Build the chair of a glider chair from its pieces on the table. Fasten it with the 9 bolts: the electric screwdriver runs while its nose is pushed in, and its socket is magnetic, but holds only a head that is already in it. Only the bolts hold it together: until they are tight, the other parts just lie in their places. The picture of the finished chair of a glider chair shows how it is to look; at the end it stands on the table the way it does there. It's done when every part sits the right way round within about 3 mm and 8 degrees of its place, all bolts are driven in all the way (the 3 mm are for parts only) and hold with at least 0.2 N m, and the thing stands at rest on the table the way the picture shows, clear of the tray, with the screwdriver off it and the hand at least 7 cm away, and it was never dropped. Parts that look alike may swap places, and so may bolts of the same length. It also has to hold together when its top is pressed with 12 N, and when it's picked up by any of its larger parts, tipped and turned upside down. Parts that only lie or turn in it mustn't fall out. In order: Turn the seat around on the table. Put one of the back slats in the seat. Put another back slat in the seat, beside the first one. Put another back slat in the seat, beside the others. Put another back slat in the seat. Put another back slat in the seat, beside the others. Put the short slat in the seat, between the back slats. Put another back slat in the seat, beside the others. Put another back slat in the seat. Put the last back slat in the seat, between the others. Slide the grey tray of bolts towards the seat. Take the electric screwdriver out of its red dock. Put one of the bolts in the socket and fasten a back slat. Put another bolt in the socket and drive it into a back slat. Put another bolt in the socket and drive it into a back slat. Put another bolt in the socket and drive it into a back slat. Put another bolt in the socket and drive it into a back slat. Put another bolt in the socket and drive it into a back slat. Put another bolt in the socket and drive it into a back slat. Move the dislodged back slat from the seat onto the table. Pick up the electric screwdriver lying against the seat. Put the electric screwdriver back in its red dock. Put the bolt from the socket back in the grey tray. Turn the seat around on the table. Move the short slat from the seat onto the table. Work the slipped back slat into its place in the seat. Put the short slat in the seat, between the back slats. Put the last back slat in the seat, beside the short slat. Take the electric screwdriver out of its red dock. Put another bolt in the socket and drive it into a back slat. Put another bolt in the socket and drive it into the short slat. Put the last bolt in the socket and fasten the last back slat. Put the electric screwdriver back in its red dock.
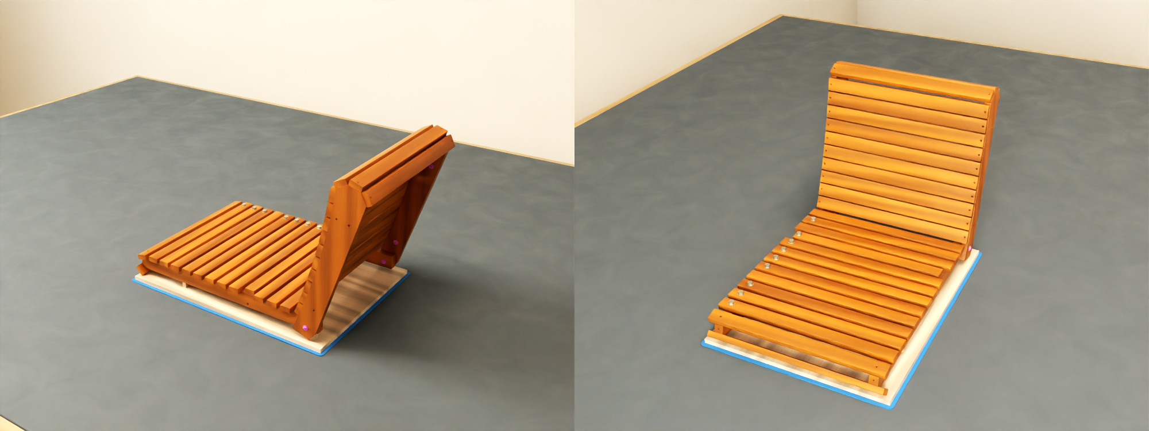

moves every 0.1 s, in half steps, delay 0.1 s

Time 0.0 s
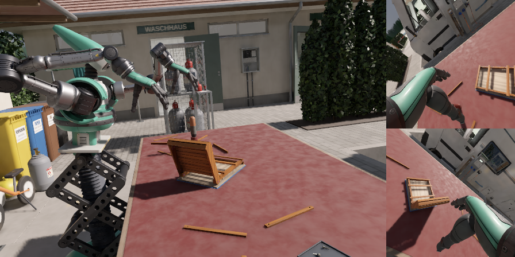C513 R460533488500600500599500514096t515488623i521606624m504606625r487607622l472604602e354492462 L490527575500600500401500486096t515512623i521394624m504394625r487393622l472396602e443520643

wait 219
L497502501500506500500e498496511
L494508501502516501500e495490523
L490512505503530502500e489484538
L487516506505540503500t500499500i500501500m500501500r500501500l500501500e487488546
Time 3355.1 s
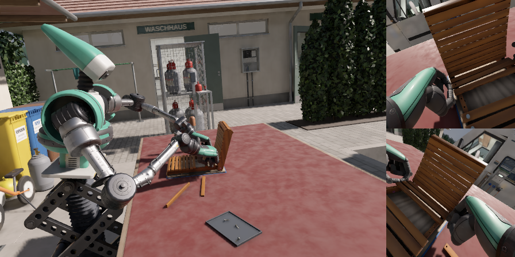C513 R513611529513595529592477533000t521544580i517552626m506543574r490540566l478538560e435590440 L509615581507592463400505494000t517459605i520451607m506455562r490457555l478458551e414544642

Ri500499500
hold
hold
Ri500497499
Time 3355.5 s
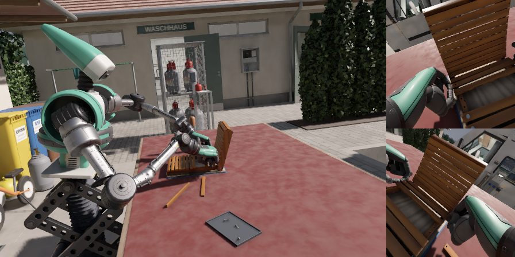C513 R513611529513595529592477533000t521544580i517551625m506543574r490540566l478538560e435590440 L509615581507592463400505494000t517459605i520451607m506455562r490457555l478458551e414544642

R500500500i501497499
Ri501497499
Ri500498499
Ri500497499
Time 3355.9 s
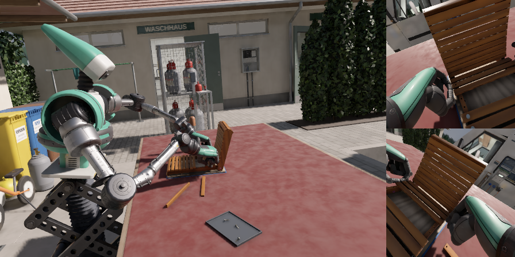C513 R513611529513595529592478533000t521544580i518547624m506543574r490540566l478538560e435590440 L509615581507592463400505494000t517459605i520451607m506455562r490457555l478458551e414544642

Ri500497499
hold
Ri500501500
Ri499503501
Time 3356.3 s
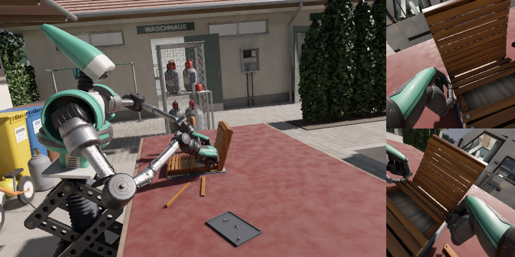C513 R513611529513595529592477533000t521544580i518545623m506543574r490540566l478538560e435590440 L509615581507592463400505494000t517459605i520451607m506455562r490457555l478458551e414544642

Ri499502501
Ri499503501
hold
hold
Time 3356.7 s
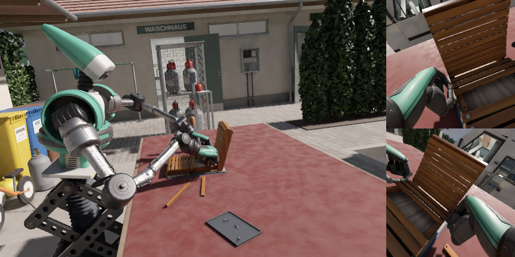C513 R513611529513595529592477533000t521544580i517547624m506543574r490540566l478538560e435590440 L509615581507592463400505494000t517459605i520451607m506455562r490457555l478458551e414544642

hold
Ri499503501
hold
hold
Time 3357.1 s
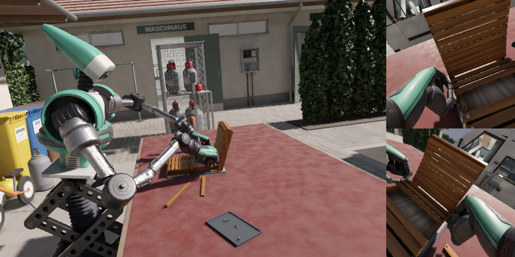C513 R513611529513595529592477533000t521544580i517547624m506543574r490540566l478538560e435590440 L509615581507592463400505494000t517459605i520451607m506455562r490457555l478458551e414544642

hold
hold
hold
hold
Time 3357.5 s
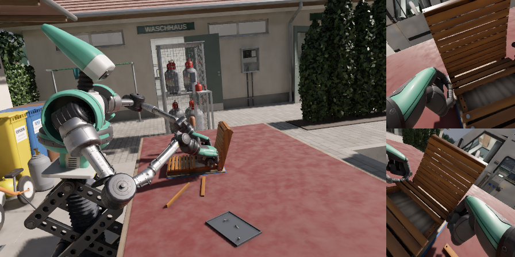C513 R513611529513595529592477533000t521544580i517549625m506543574r490540566l478538560e435590440 L509615581507592463400505494000t517459605i520451607m506455562r490457555l478458551e414544642

hold
hold
Ri500499500
hold
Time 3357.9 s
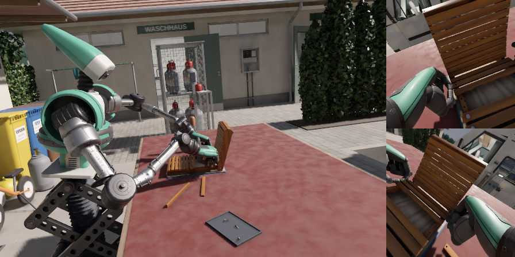C513 R513611529513595529592477533000t521544580i517549625m506543574r490540566l478538560e435590440 L509615581507592463400505494000t517459605i520451607m506455562r490457555l478458551e414544642

hold
hold
hold
hold
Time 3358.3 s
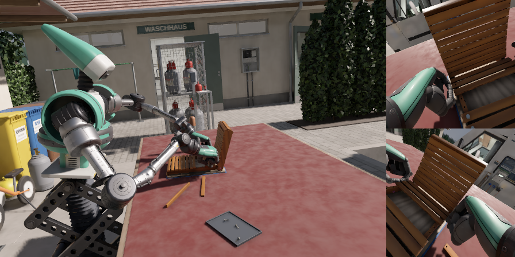C513 R513611529513595529592477533000t521544580i517548624m506543574r490540566l478538560e435590440 L509615581507592463400505494000t517459605i520451607m506455562r490457555l478458551e414544642

hold
hold
hold
hold
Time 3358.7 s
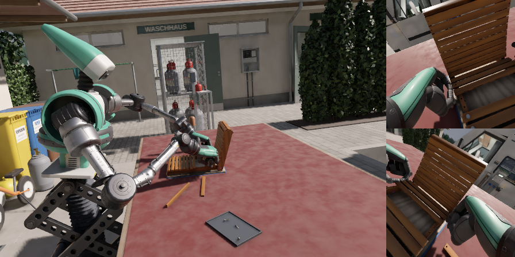C513 R513611529513595529592477533000t521544580i517548624m506543574r490540566l478538560e435590440 L509615581507592463400505494000t517459605i520451607m506455562r490457555l478458551e414544642

hold
hold
hold
hold
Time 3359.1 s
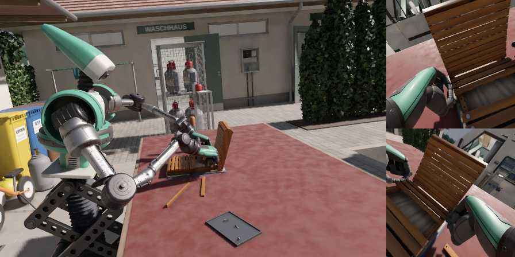C513 R513611529513595529592477533000t521544580i517548624m506543574r490540566l478538560e435590440 L509615581507592463400505494000t517459605i520451607m506455562r490457555l478458551e414544642

hold
hold
hold
hold
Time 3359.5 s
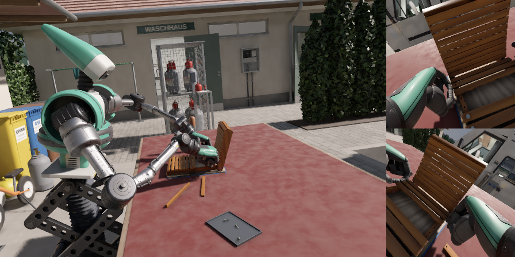C513 R513611529513595529592477533000t521544580i517548624m506543574r490540566l478538560e435590440 L509615581507592463400505494000t517459605i520451607m506455562r490457555l478458551e414544642

hold
hold
hold
hold
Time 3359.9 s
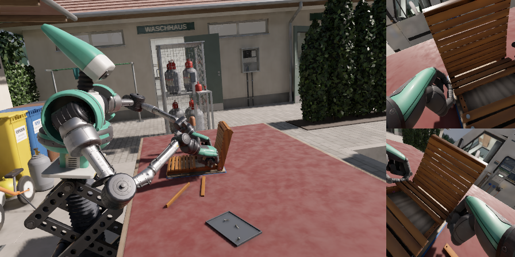C513 R513611529513595529592477533000t521544580i517548624m506543574r490540566l478538560e435590440 L509615581507592463400505494000t517459605i520451607m506455562r490457555l478458551e414544642

hold
hold
Ri500499500
hold
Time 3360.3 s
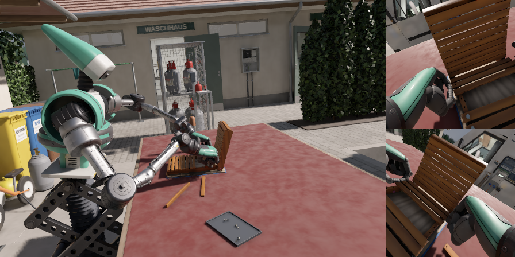C513 R513611529513595529592477533000t521544580i517548624m506543574r490540566l478538560e435590440 L509615581507592463400505494000t517459605i520451607m506455562r490457555l478458551e414544642

hold
Ri500501500
hold
hold
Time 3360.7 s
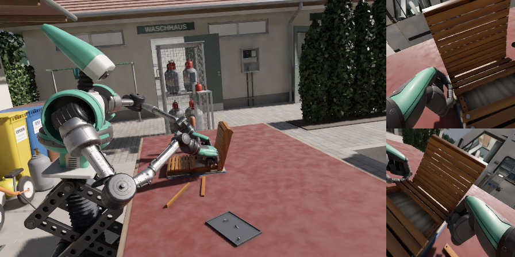C513 R513611529513595529592477533000t521544580i517546624m506543574r490540566l478538560e435590440 L509615581507592463400505494000t517459605i520451607m506455562r490457555l478458551e414544642

hold
hold
Ri499503501
hold
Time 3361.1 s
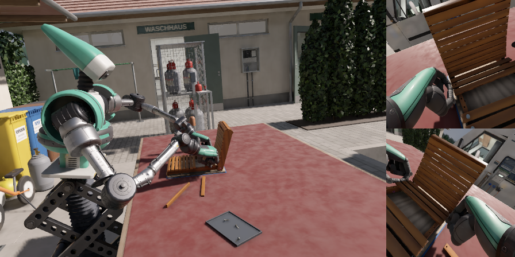C513 R513611529513595529592477533000t521544580i518546624m506543574r490540566l478538560e435590440 L509615581507592463400505494000t517459605i520451607m506455562r490457555l478458551e414544642

Ri499503501
Ri499503501
Ri499503501
hold
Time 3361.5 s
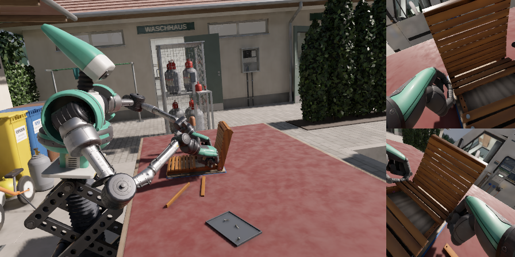C513 R513611529513595529592477533000t521544580i517548624m506543574r490540566l478538560e435590440 L509615581507592463400505494000t517459605i520451607m506455562r490457555l478458551e414544642

hold
hold
hold
hold
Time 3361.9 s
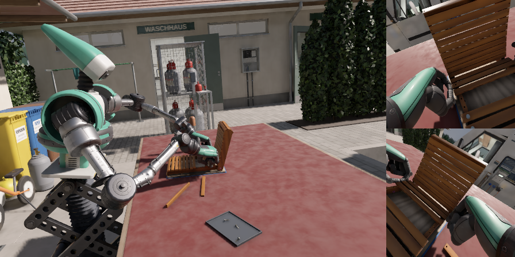C513 R513611529513595529592477533000t521544580i517549625m506543574r490540566l478538560e435590440 L509615581507592463400505494000t517459605i520451607m506455562r490457555l478458551e414544642

Ri499500500
Ri500500499
hold
Ri500499500
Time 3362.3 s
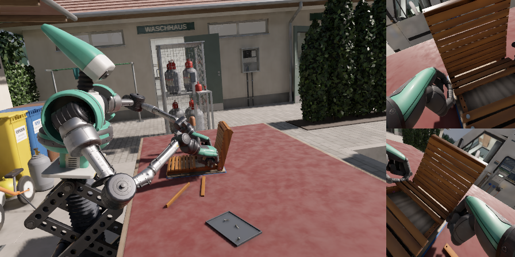C513 R513611529513595529592477533000t521544580i517548625m506543574r490540566l478538560e435590440 L509615581507592463400505494000t517459605i520451607m506455562r490457555l478458551e414544642

Ri500500501
hold
hold
hold
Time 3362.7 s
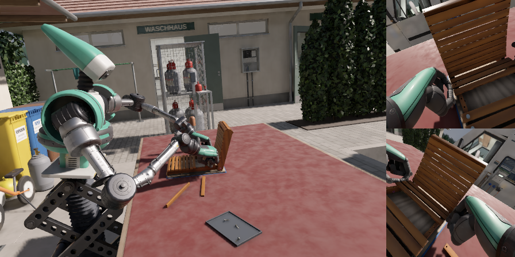C513 R513611529513595529592477533000t521544580i517548625m506543574r490540566l478538560e435590440 L509615581507592463400505494000t517459605i520451607m506455562r490457555l478458551e414544642

hold
hold
hold
hold
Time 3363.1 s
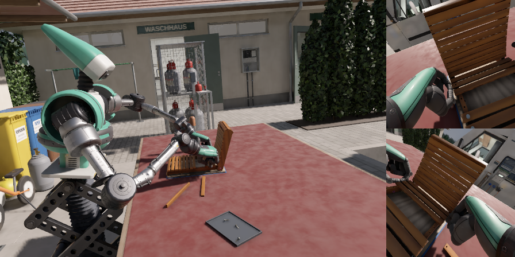C513 R513611529513595529592477533000t521544580i517547624m506543574r490540566l478538560e435590440 L509615581507592463400505494000t517459605i520451607m506455562r490457555l478458551e414544642

hold
Ri499502500
hold
hold
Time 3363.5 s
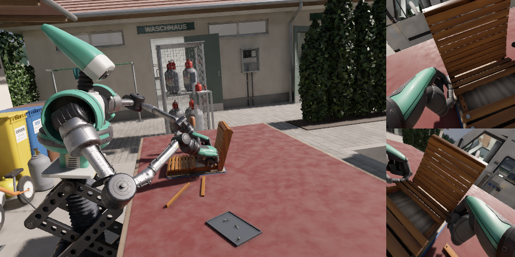C513 R513611529513595529592477533000t521544580i517547624m506543574r490540566l478538560e435590440 L509615581507592463400505494000t517459605i520451607m506455562r490457555l478458551e414544642

Ri499503501
hold
Ri499504501
hold
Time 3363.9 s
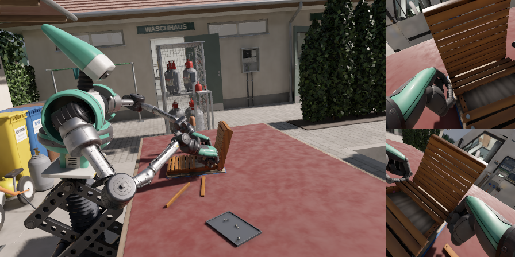C513 R513611529513595529592477533000t521544580i517548624m506543574r490540566l478538560e435590440 L509615581507592463400505494000t517459605i520451607m506455562r490457555l478458551e414544642

hold
Ri499504501
hold
hold
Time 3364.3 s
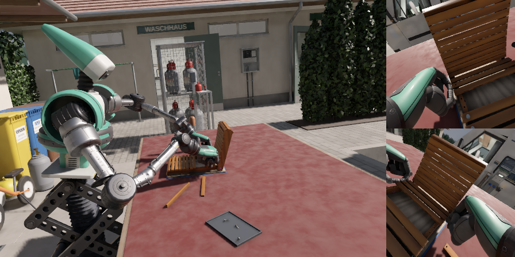C513 R513611529513595529592477533000t521544580i517547624m506543574r490540566l478538560e435590440 L509615581507592463400505494000t517459605i520451607m506455562r490457555l478458551e414544642

Ri499504501
hold
Ri499504501
hold
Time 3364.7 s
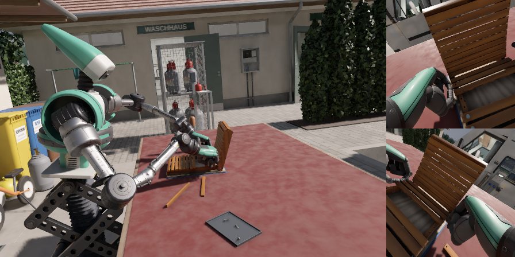C513 R513611529513595529592477533000t521544580i517548625m506543574r490540566l478538560e435590440 L509615581507592463400505494000t517459605i520451607m506455562r490457555l478458551e414544642

Ri499505501
hold
hold
hold
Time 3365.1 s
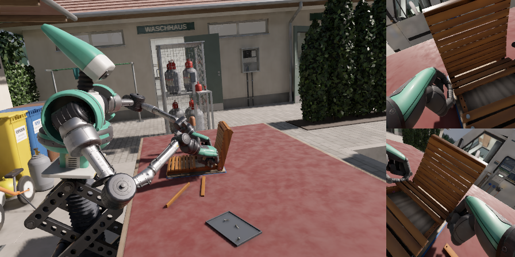C513 R513611529513595529592477533000t521544580i517548625m506543574r490540566l478538560e435590440 L509615581507592463400505494000t517459605i520451607m506455562r490457555l478458551e414544642

hold
hold
hold
hold
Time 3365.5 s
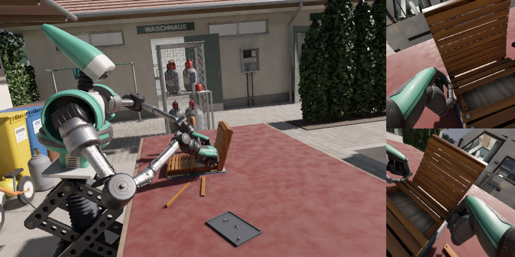C513 R513611529513595529592477533000t521544580i517548625m506543574r490540566l478538560e435590440 L509615581507592463400505494000t517459605i520451607m506455562r490457555l478458551e414544642

hold
hold
hold
hold
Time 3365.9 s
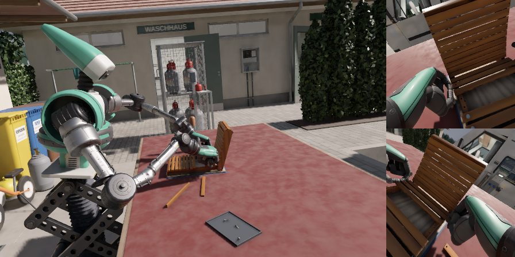C513 R513611529513595529592477533000t521544580i517548625m506543574r490540566l478538560e435590440 L509615581507592463400505494000t517459605i520451607m506455562r490457555l478458551e414544642

Ri499505502
hold
Ri499504501
Ri499503501
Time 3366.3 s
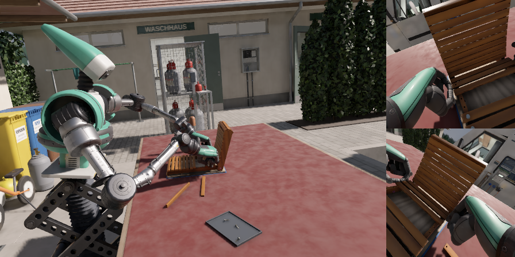C513 R513611529513595529592477533000t521544580i517551625m506543574r490540566l478538560e435590440 L509615581507592463400505494000t517459605i520451607m506455562r490457555l478458551e414544642

Ri499503501
hold
Ri500501500
Ri499500500
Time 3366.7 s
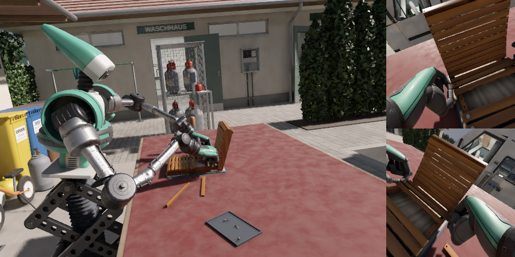C513 R513611529513595529592478533000t521544580i516552626m506543574r490540566l478538560e435590440 L509615581507592463400505494000t517459605i520451607m506455562r490457555l478458551e414544642

Ri500497499
R500502500
R499502497i500499500
R499502494i500499500
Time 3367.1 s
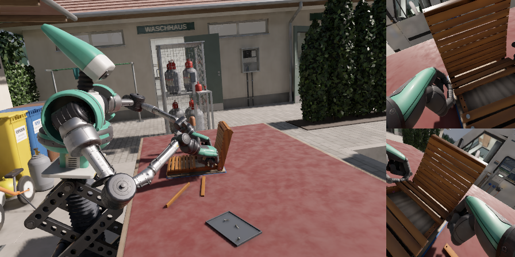C513 R513611529513595529592477533000t521544580i517550625m506543574r490540566l478538560e435590440 L509615581507592463400505494000t517459605i520451607m506455562r490457555l478458551e414544642

R500500493 L501500503
R501498491i500498499 L499500504
R499494490 L500500507
R499492490i500499500 L498498506
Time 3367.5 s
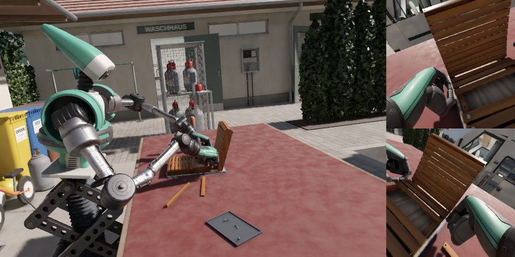C513 R513611528513595529592478533000t521544580i517549625m506543574r490540566l478538560e435590439 L509616582507592463400505494000t517459605i520451607m506455562r490457555l478458551e414544642

R499492490i500499500 L498498506
hold
Ri500499500
hold
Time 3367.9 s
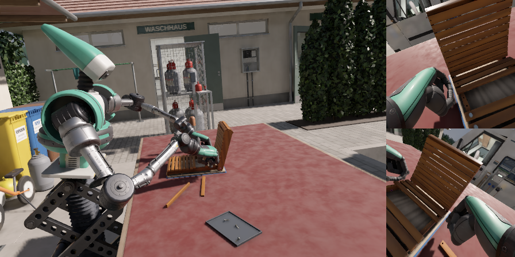C513 R513610526513595529592477533000t521544580i517548624m506543574r490540566l478538560e435590437 L509615583507592463400505494000t517459605i520451607m506455562r490457555l478458551e413544642

hold
Ri500501500
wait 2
L500500500
Ri500502501
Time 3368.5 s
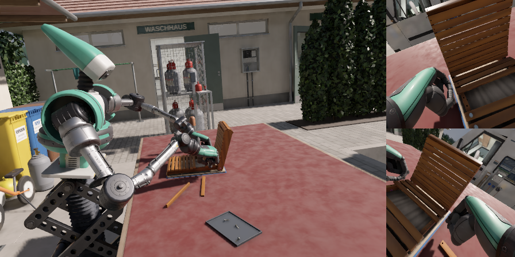C513 R513610526513595529592477533000t521544580i518546624m506543574r490540566l478538560e435590437 L509615583507592463400505494000t517459605i520451607m506455562r490457555l478458551e413544642

hold
hold
hold
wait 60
R498494492
